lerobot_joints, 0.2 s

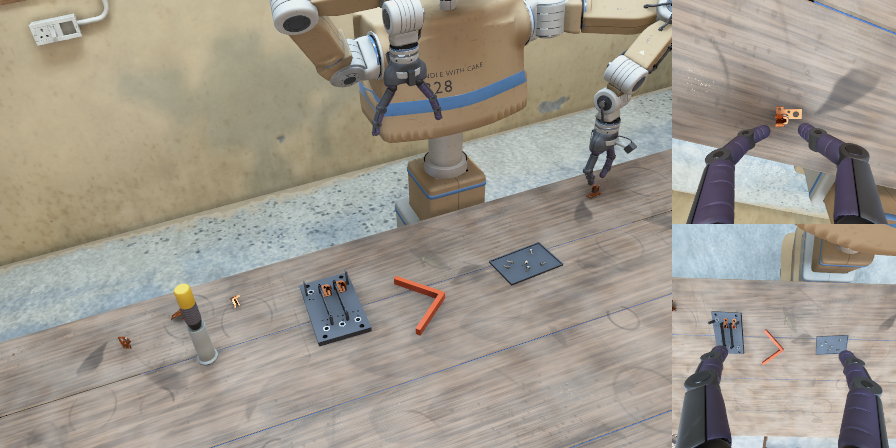R joints 145 32 -97 122 -84 50 90, 273 -212 388, 0 0 -100, 0 100 0, 126, tips 0 -74 146, 0 74 147. L joints 97 59 -125 133 -64 -18 -92, 240 343 57, 0 -1 -100, 33 -94 0, 32, tips 0 25 146, 0 -24 147. Torso joints 496. Base. Camera 1376 -623 1025, -78 15 -61, 28 95 -12
{"right_j1.pos": 145.5, "right_j2.pos": 31.9, "right_j3.pos": -97.3, "right_j4.pos": 121.9, "right_j5.pos": -83.9, "right_j6.pos": 50.4, "right_j7.pos": 89.9, "right_grip.pos": 100, "right_thumb_x.pos": 0.0, "right_thumb_y.pos": -74.4, "right_thumb_z.pos": 146.1, "right_index_x.pos": 0.0, "right_index_y.pos": 73.6, "right_index_z.pos": 146.7, "left_j1.pos": 96.7, "left_j2.pos": 59.1, "left_j3.pos": -125.4, "left_j4.pos": 133.1, "left_j5.pos": -64.5, "left_j6.pos": -18.0, "left_j7.pos": -91.5, "left_grip.pos": 25, "left_thumb_x.pos": 0.0, "left_thumb_y.pos": 24.7, "left_thumb_z.pos": 145.7, "left_index_x.pos": 0.0, "left_index_y.pos": -23.9, "left_index_z.pos": 146.6, "t1.pos": 496.4, "forward.pos": 0.0, "left.pos": 0.0, "turn_left.pos": 0.0}

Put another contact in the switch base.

{"right_j1.pos": 145.2, "right_j2.pos": 31.9, "right_j3.pos": -97.3, "right_j4.pos": 122.2, "right_j5.pos": -83.7, "right_j6.pos": 50.1, "right_j7.pos": 90.2, "right_grip.pos": 100, "right_thumb_x.pos": 0.0, "right_thumb_y.pos": -74.4, "right_thumb_z.pos": 146.1, "right_index_x.pos": 0.0, "right_index_y.pos": 73.6, "right_index_z.pos": 146.8, "left_j1.pos": 93.6, "left_j2.pos": 59.4, "left_j3.pos": -124.2, "left_j4.pos": 131.7, "left_j5.pos": -64.1, "left_j6.pos": -19.6, "left_j7.pos": -93.7, "left_grip.pos": 25, "left_thumb_x.pos": 0.0, "left_thumb_y.pos": 24.1, "left_thumb_z.pos": 145.7, "left_index_x.pos": 0.0, "left_index_y.pos": -23.1, "left_index_z.pos": 146.5, "t1.pos": 498.0, "forward.pos": 0.0, "left.pos": 0.1, "turn_left.pos": 0.0}
